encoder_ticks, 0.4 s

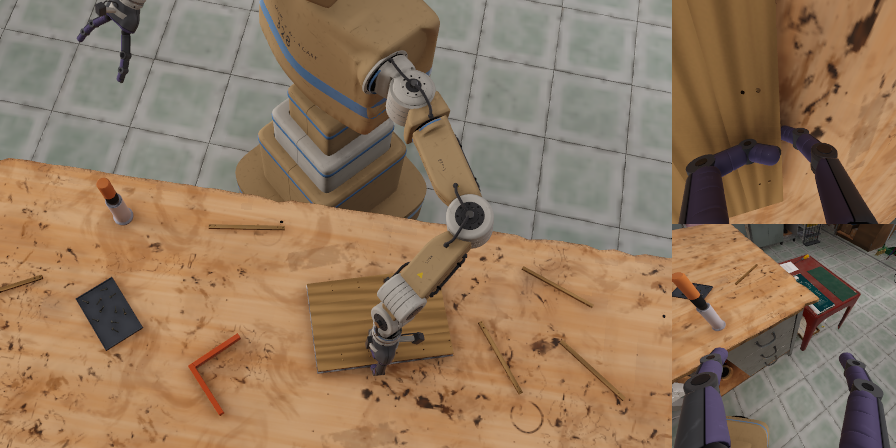R joints 138 54 -121 138 -64 -25 -106, 458 -295 230, 74 6 -67, 8 -100 0, 126, tips 0 -74 146, 0 74 147. L joints 94 78 -104 79 -64 -6 -30, 388 624 21, 24 14 -96, 49 84 24, 0, tips 0 1 146, 0 -11 109. Torso joints 410. Base. Camera 697 806 1742, -25 -27 -93, -78 63 2
3618,2668,672,3621,1321,1766,845,126,0,-74,146,0,74,147,3123,2935,864,2942,1320,1982,1701,0,0,1,146,0,-11,109,410,0,0,2048

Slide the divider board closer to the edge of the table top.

3618,2668,672,3622,1321,1766,845,126,0,-74,146,0,74,147,3121,2945,873,3008,1309,1957,1736,0,0,-5,143,0,-11,108,410,0,0,2048
